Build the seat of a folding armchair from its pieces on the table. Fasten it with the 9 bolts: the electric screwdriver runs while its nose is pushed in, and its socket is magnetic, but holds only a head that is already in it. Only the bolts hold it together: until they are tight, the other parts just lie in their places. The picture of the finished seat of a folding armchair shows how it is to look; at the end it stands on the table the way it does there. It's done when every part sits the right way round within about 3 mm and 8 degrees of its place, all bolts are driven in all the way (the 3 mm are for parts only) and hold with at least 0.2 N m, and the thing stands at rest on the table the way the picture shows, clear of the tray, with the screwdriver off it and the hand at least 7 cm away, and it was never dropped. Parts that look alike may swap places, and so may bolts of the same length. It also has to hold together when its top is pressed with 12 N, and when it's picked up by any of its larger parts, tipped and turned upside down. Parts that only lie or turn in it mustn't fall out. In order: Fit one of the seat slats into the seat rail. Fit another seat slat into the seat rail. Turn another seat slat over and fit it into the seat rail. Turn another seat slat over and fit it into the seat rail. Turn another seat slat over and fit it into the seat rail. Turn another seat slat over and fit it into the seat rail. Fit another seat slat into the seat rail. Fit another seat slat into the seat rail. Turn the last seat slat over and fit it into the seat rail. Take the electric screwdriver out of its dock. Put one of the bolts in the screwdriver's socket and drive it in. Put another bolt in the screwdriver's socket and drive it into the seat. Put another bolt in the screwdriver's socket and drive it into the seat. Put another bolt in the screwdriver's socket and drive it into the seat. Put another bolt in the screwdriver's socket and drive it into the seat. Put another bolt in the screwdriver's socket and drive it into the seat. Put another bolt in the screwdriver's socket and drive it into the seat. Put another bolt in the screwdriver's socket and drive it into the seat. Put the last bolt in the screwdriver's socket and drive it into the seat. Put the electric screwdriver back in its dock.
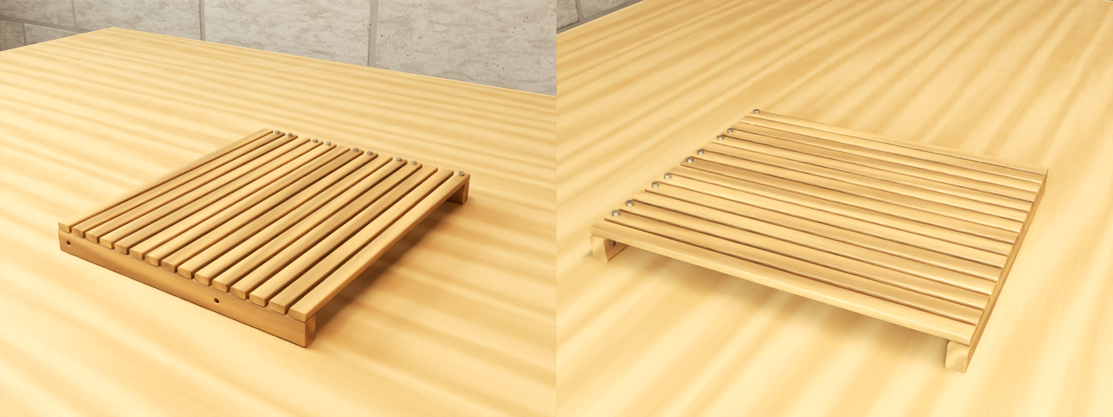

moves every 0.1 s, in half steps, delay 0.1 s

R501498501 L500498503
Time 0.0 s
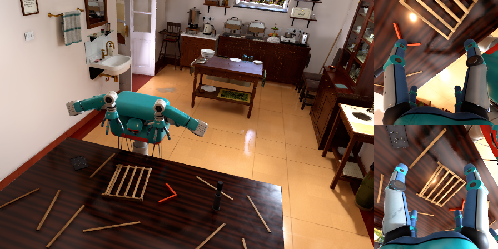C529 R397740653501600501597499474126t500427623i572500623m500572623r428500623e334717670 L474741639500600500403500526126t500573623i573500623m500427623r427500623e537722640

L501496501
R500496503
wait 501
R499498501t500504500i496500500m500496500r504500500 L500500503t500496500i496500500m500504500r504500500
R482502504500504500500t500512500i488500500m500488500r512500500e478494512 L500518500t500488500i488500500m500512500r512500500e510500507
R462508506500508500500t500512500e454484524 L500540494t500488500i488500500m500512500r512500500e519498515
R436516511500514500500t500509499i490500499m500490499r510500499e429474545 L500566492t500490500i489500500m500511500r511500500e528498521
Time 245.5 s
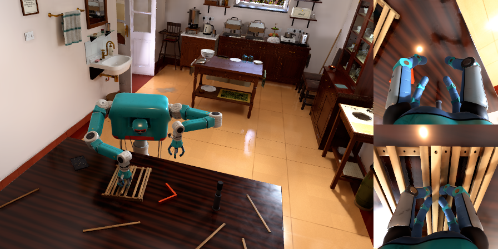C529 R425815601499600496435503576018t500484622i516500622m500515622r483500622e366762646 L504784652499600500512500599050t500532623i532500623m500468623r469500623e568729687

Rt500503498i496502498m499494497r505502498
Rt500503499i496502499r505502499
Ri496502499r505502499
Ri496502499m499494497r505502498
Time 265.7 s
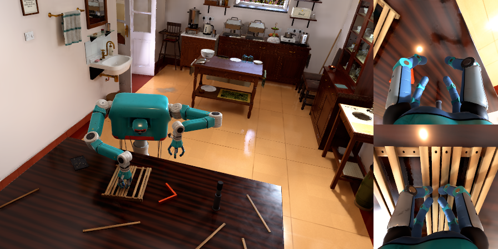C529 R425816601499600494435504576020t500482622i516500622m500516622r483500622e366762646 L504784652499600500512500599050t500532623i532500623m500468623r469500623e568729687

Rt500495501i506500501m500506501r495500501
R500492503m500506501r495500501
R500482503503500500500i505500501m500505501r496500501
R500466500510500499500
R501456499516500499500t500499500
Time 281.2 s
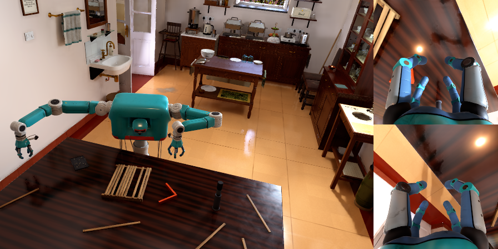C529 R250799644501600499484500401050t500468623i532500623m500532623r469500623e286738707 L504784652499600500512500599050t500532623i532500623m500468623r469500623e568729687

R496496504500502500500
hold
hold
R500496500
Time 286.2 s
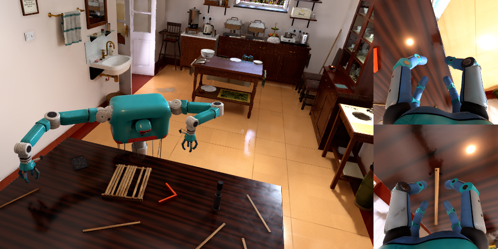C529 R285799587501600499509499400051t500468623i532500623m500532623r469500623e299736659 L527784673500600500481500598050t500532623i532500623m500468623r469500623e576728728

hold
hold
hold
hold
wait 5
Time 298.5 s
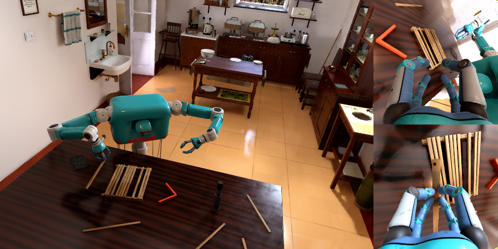C529 R391780626536593513551492414014t500488621i515500622m500515622r486500622e309752646 L515765641413538468470409472036t500525623i525500623m500476623r476500623e576742729

R587470539506480451500 L491484479526488536500
R587468539503482451500 L491484479526490536500e493518481
R587468536500484450500e544572494 L491486479527492535500
R585470535500484450500 L486486480526494533500
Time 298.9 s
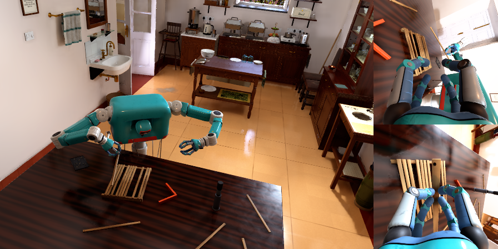C529 R411773634564573524557475422014t500488621i515500622m500515622r486500622e315765643 L513762636408520465499412452036t500525623i525500623m500476623r476500623e575747725

R587470536500486450500 L481488480523496530500
R588472535499488449500 L474488478519498526500
R588472535496490449500 L465490478514498520500
R587472536496492449500 L455492479511498514500
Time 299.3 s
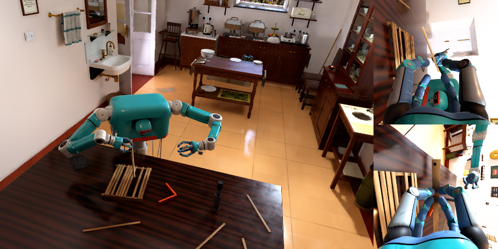C529 R428767641581550531554457427014t500488621i515500622m500515622r486500622e327781642 L510760631407507465517423439036t500525623i525500623m500476623r476500623e573751720

R585474538496494449500 L448494477505500509500
R582476538494496450500 L441496479503500503500
R571478532496498457500 L441498481501500501500
R553482521497500470500 L447496484
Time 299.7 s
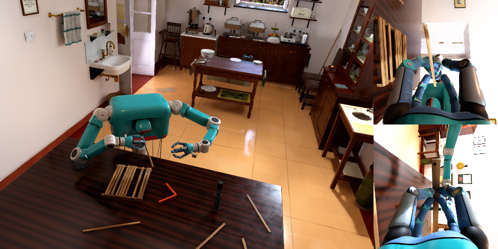C529 R449761650593513535535435432014t500488621i515500622m500515622r486500622e344796647 L498759625406500465525429434036t500525623i525500623m500476623r476500623e570755713

R531490512498500483500 L459494486
R511494506499500493500 L472496491
R503496503500500497500 L483496497
hold
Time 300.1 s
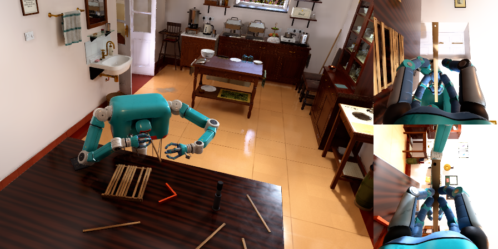C529 R457758653594499535524430433014t500488621i515500622m500515622r486500622e352802650 L490759622406500465525430434036t500525623i525500623m500476623r476500623e567756708

R499498501 L499496501
hold
hold
hold
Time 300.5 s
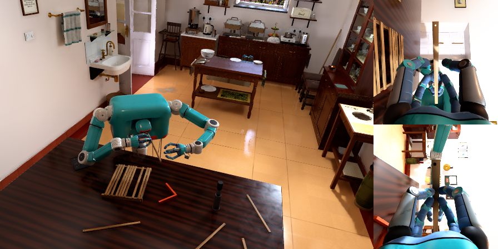C529 R457758653594499535524430433014t500488621i515500622m500515622r486500622e352802650 L488759622406500465525430434036t500525623i525500623m500476623r476500623e566756707

hold
B500500498
R494496500500502500500 L494496497500502500500 B499500489
R484496498500506500500 L480496491500504500500 B497500474
R472496496500510500500 L461496485499510499500 B495500458
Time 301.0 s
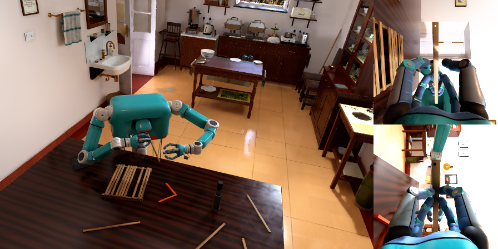C529 R455758652595499532522430432014t500488621i515500622m500515622r486500622e351802651 L486759620406500467523430433036t500525623i525500623m500476623r476500623e566756706

R462496495500512500500 L447496482500512500500 B494498446
R462498492500512500500 L445498480500512500500 B493497436
R465498495500510500500e472506526 L452498485500510500500 B493496429
R470496501499508499500 L461496493500508500500 B493493426
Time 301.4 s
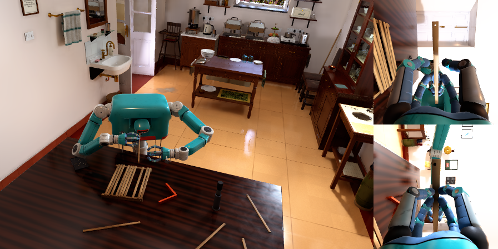C529 R436758651600499508505430429014t500488621i515500622m500515622r486500622e334802671 L458759613400500491506429430036t500525623i525500623m500476623r476500623e554757681

R479496501 L473496498 B493491429
R490498501500500500500 L487498501 B493489435
R500498500501496501500 L501498501500496500500 B494486447
R511498497500492500500 L523498503500492500500e525492512 B494485462
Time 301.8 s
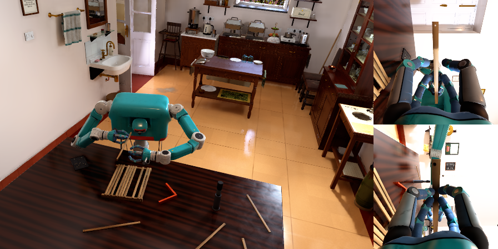C529 R419758654599499488490430429014t500488621i515500622m500515622r486500622e324803697 L432759613401500512492429430036t500525623i525500623m500476623r476500623e539757658

R521498494500490500500 L540496501500490500500 B495483481
R531496495500488500500 L552496503500486500500
R530494499500488500500 L547496506500488500500
R521496499499490501500 L535498505500492500500
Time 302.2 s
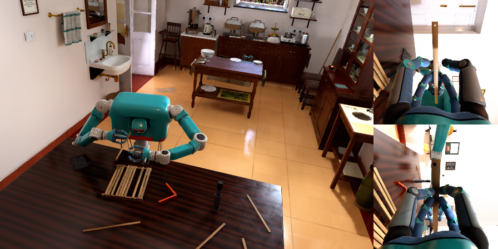C529 R420758654600498490492430429014t500488621i515500622m500515622r486500622e325803700 L435759613400500508494430429036t500525623i525500623m500476623r476500623e542756654

R513498499 L521496502500494500500
R507498499500498500500
L504496502
hold
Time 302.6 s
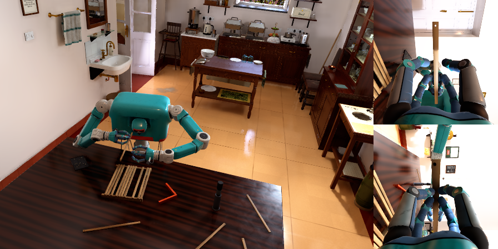C529 R423758654600499494495430429014t500488621i515500622m500515622r486500622e327802697 L439759613400500505497430429036t500525623i525500623m500476623r476500623e547756658

hold
hold
hold
B500500500
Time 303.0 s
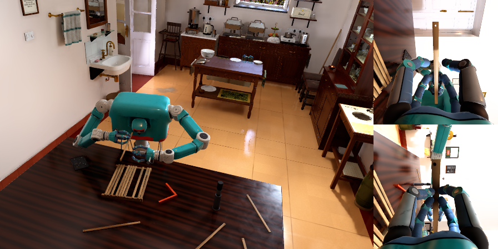C529 R423758654600499494495430429014t500488621i515500622m500515622r486500622e327802697 L439759613400500505496430429036t500525623i525500623m500476623r476500623e547756658

hold
hold
R498496507 L498496507
L497496506
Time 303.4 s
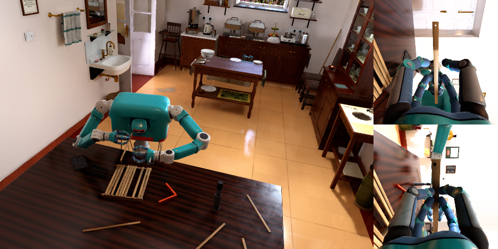C529 R423758653600499495495430429014t500488621i515500622m500515622r486500622e327802695 L439759613400500505497430429036t500525623i525500623m500476623r476500623e547756658

hold
hold
hold
hold
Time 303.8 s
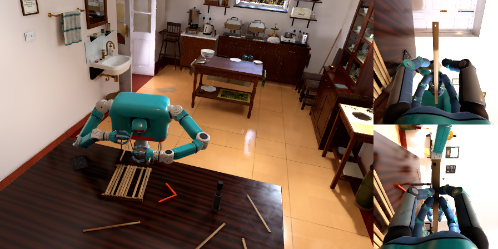C529 R422758654600499494495430429014t500488621i515500622m500515622r486500622e327802697 L438759613400500505496430429036t500525623i525500623m500476623r476500623e546756658

L503498500
R503498500
hold
hold
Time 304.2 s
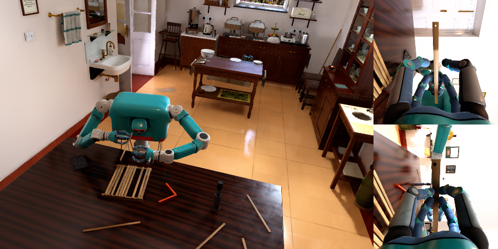C529 R423759654600499494495430429014t500488621i515500622m500515622r486500622e327802697 L439759613400500505496430429036t500525623i525500623m500476623r476500623e547756658

L501496501
hold
hold
hold
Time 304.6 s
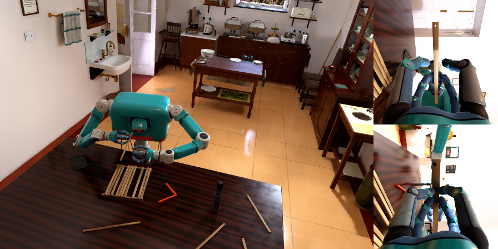C529 R423759654600499494495430429014t500488621i515500622m500515622r486500622e327802697 L439759613400500505496430429036t500525623i525500623m500476623r476500623e547756658

hold
hold
hold
hold
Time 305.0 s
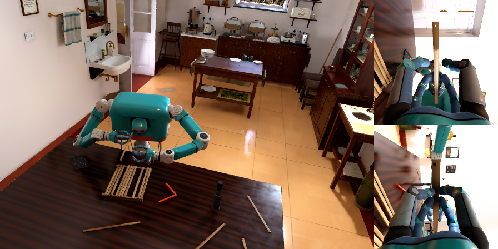C529 R423759654600499494495430429014t500488621i515500622m500515622r486500622e327802697 L439759613400500505496430429036t500525623i525500623m500476623r476500623e547756658

hold
hold
hold
hold
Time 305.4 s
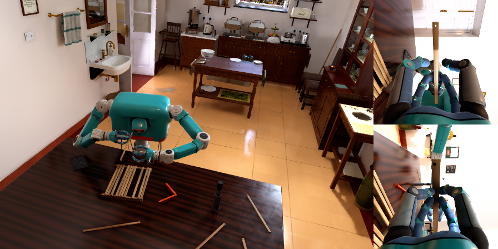C529 R423759654600499494495430429014t500488621i515500622m500515622r486500622e327802697 L439759613400500505496430429036t500525623i525500623m500476623r476500623e547756658

hold
hold
hold
hold
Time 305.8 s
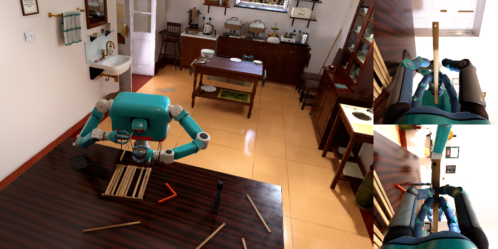C529 R423759654600499494495430429014t500488621i515500622m500515622r486500622e327802697 L439759613400500505496430429036t500525623i525500623m500476623r476500623e547756658

hold
hold
hold
hold
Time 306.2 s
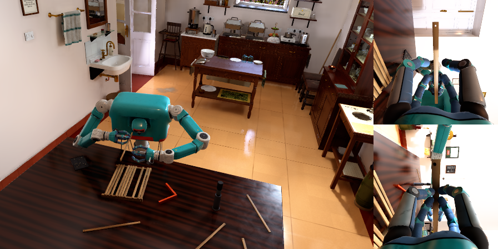C529 R423759654600499494495430429014t500488621i515500622m500515622r486500622e327802697 L439759613400500505496430429036t500525623i525500623m500476623r476500623e547756658

hold
hold
hold
hold
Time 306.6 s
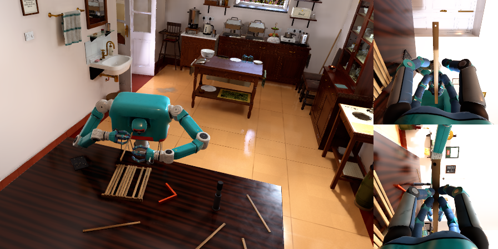C529 R423759654600499494495430429014t500488621i515500622m500515622r486500622e327802697 L439759613400500505496430429036t500525623i525500623m500476623r476500623e547756658

hold
hold
hold
hold
hold
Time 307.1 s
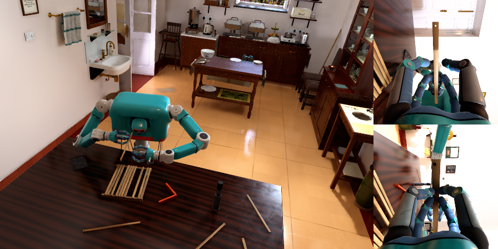C529 R423759654600499494495430429014t500488621i515500622m500515622r486500622e327802697 L439759613400500505496430429036t500525623i525500623m500476623r476500623e547756658

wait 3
L497496503
L484496501
L470494501500502500500
L458494502
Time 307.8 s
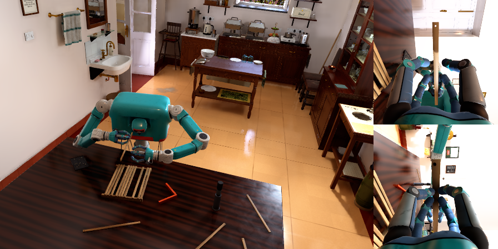C529 R423759654600499494495430429014t500488621i515500622m500515622r486500622e327802697 L437759613400500505496430429036t500525623i525500623m500476623r476500623e546756657

L452496501501502501500
L460494502
L470496503
L477496505
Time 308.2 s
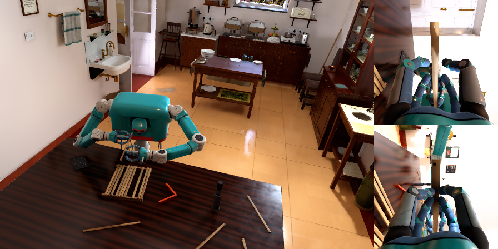C529 R423759654600499494495430429014t500488621i515500622m500515622r486500622e327802697 L428759613400499507496430429036t500525623i525500623m500476623r476500623e539757653

L477496505
hold
L496496501
hold
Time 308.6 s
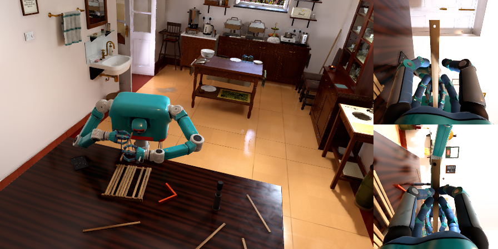C529 R423759654600499494495430429014t500488621i515500622m500515622r486500622e327802697 L424759614400499507496430429036t500525623i525500623m500476623r476500623e536757652

L500496503t500491500i492500500m500508500r509500500
Lt500497499i498500499m500503499r503500499
Lt500496498i495500498m500505498r506500498
Lt500497499i495500499m500505498r505500498
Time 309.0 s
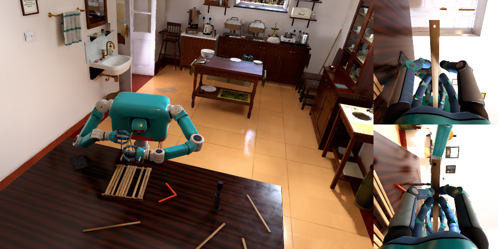C529 R423759654600499494495430429014t500488621i515500622m500515622r486500622e327802697 L424759614400499507496430429027t500520623i521500623m500479623r480500623e536757652

hold
hold
hold
hold
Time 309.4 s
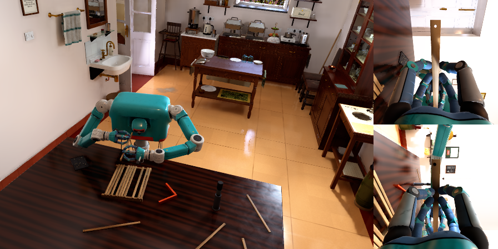C529 R423759654600499494495430429014t500488621i515500622m500515622r486500622e327802697 L424759614400499507496430429022t500518622i518500622m500482622r483500622e536757652

hold
hold
hold
hold
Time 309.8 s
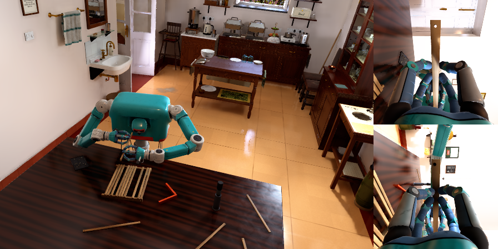C529 R423759654600499494495430429014t500488621i515500622m500515622r486500622e327802697 L424759614400499506496430429022t500518622i518500622m500482622r483500622e536757652

hold
hold
hold
Rt500513492m500478486r521500486 Lt500498499i497500498m500504499r504500499
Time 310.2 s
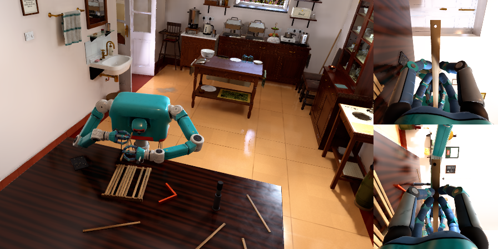C529 R423759654600499494495430429014t500488621i515500622m500515622r486500622e327802697 L424759614400499506496430429022t500518622i518500622m500482622r483500622e536757652

Ri478500486r522500486 Lt500493497i489500495m500512495r511500495
Lt500487493i481500489m500520489r519500489
Rt500508495i485500490m500484490r515500490 Lt500485492i479500488m500522487r522500487
Rt500495500i500500498m500500498r500500498 Lt500487493
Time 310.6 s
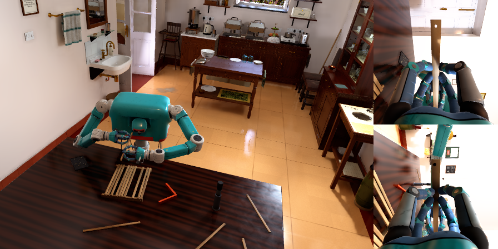C529 R423759654600499494495430429014t500488621i515500622m500515622r486500622e327802697 L424759614400499507496430429014t500514621i513500620m500487620r486500620e536757652

Rt500485502i512500501m500513501r487500501 Li485500491m500516490r518500489
Rt500483503i515500502m500516502r485500502 Lt500491494i487500493m500514492r516500490
Rt500487502i514500502m500514502r486500502 Li489500494
Rt500495500i507500501m500507501r493500501
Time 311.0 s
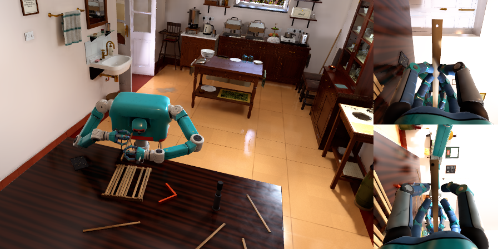C529 R423759654600499494495430429034t500475623i523500622m500523623r477500623e327802697 L424759614400499506496430429008t500511620i510500618m500490619r489500619e536757652

Rm500502500r498500500 Lm499513492
Lm499513492
Lm499513492
Lm499513492
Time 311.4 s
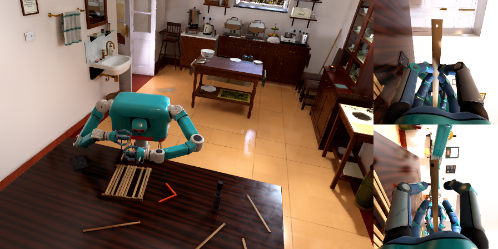C529 R423759654600499494495430429045t500471623i529500623m500529623r471500623e327802697 L424759614400499506496430429008t500511619i510500619m500490619r489500619e536757652

Lm499513492r516501490
Li488501494m499513492r516501490
Li489501494m499513492r516501490
Li488501493m499513492r516501490
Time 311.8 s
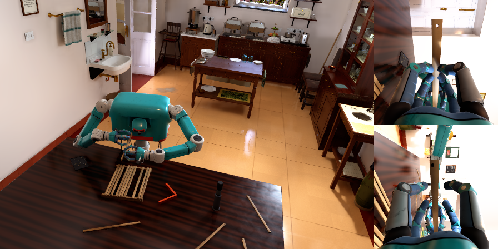C529 R423759654600499494495430429045t500471623i529500623m500529623r471500623e327802697 L424759614400499506496430429008t500511619i510500619m500490619r489500619e536757652

Li488501493m499513492r516501490
Li488501493m499513492r516501490
Li488501493m498513492r516501489
Li489501493m498513492r516501489
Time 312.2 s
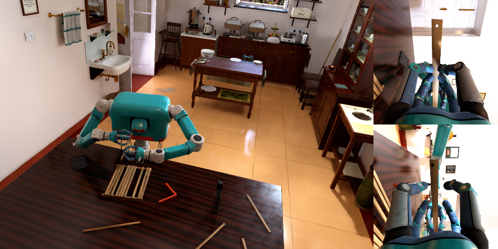C529 R423759654600499494495430429045t500471623i529500623m500529623r471500623e327802697 L424759614400499506496430429008t500511619i510500619m500490619r489500619e536757652

Li489501493m498513492r516501489
Li489501493m498513492r516501490
R490496501 Li489501494m498513492r516501490
R470496503 Li489501494m498513492r516501490
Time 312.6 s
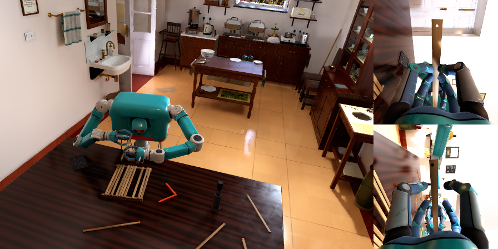C529 R423759654600499494495430429045t500471623i529500623m500529623r471500623e327802697 L424759614400499506496430429008t500511619i510500619m500490619r490500619e536757652

R446496504 Li489502494m498513492r516501490
R424498503500500503500 Li489502494m498513492r516502490
R418502503501500513500t500498500i502500500m500503500r497500500 L508496500500500497500i489502494m498513492r516502490
R428508502502500526500 L524498499i489502494m498513492r516502490
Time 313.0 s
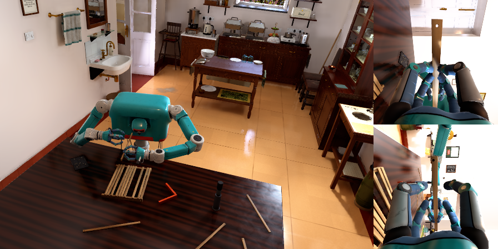C529 R409759654600501494496430429046t500470623i529500623m500529623r471500623e321801702 L424759614400499507496430429008t500511619i510500619m500490619r490500619e536757652

R441512501502500537500i502500500m500502500r498500500 L534506495499500490500i489502494m498513492r516502490
R450518500502500545500 L531520492498502472500i489502494m498513492r516502490
R453522500503500550500 L523528489497502459500i489502494m498513492r516502489
R453522500504500551500 L516530488496500452500i489502494m498513492r516502489
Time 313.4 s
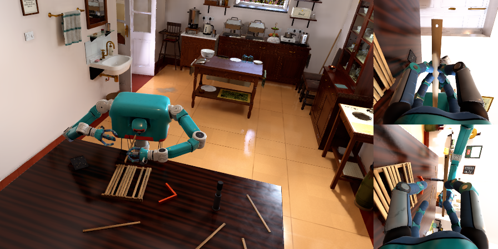C529 R397764654595530494517433428050t500469623i531500623m500532623r468500623e307789703 L430763612401514507485431429008t500511619i510500619m500490619r490500619e540751653

R453522500504498551500 L517532486494500450500i489502494m498513492r516502489
R453522497503498550500 L519532485494500450500i489502494m498514492r516502490
R453520497503500550500 L519534485496500449500i489502494m498514492r516502490
R455520499504500551500 L517534486496500449500i489502494m497514492r516502490e456420489
